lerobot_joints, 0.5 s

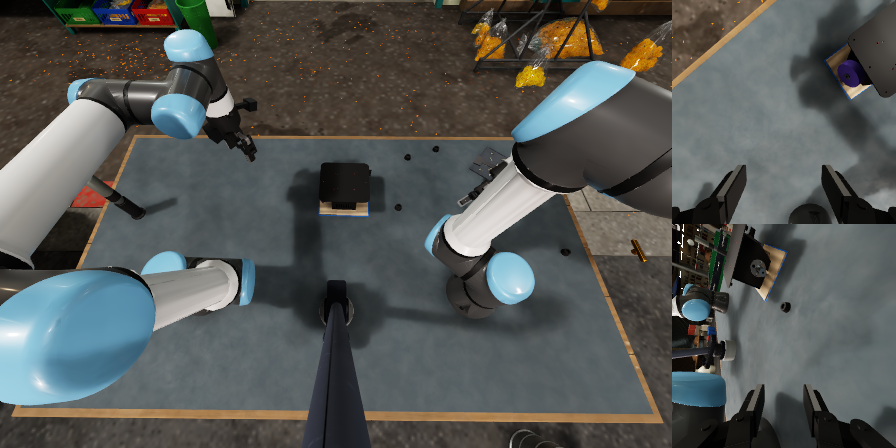R joints -45 1 130 81 74 89, 337 -415 106, -33 72 -62, 46 -45 -77, 41. L joints 2 -19 119 99 89 -36, 403 274 261, 1 -2 -100, -61 -79 1, 75. Camera -99 1 842, 43 0 -90, 1 -100 0
{"right_j1.pos": -45.4, "right_j2.pos": 1.4, "right_j3.pos": 129.8, "right_j4.pos": 81.1, "right_j5.pos": 74.2, "right_j6.pos": 89.0, "right_grip.pos": 48, "left_j1.pos": 1.6, "left_j2.pos": -19.4, "left_j3.pos": 118.7, "left_j4.pos": 99.4, "left_j5.pos": 89.3, "left_j6.pos": -35.9, "left_grip.pos": 88}

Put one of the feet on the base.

{"right_j1.pos": -59.2, "right_j2.pos": -6.1, "right_j3.pos": 134.5, "right_j4.pos": 93.9, "right_j5.pos": 87.6, "right_j6.pos": 76.0, "right_grip.pos": 49, "left_j1.pos": -18.4, "left_j2.pos": -26.9, "left_j3.pos": 123.0, "left_j4.pos": 96.0, "left_j5.pos": 90.0, "left_j6.pos": -62.2, "left_grip.pos": 84}
